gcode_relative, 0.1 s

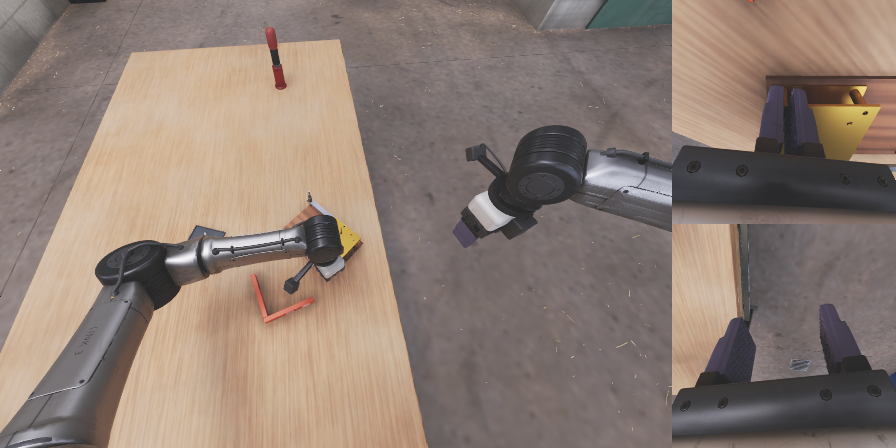R 451 -249 275, 0 0 -100, 46 -89 0, 60. L 440 41 54, -2 1 -100, 77 63 -1, 6. Base. Head 2 62. Camera 224 3 704, 47 2 -88, 3 -100 0

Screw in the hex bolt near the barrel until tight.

T2 G91 G1 X0.6 Y0.5 Z1.0 A0.0 B0.1 C-4.0 S0.0
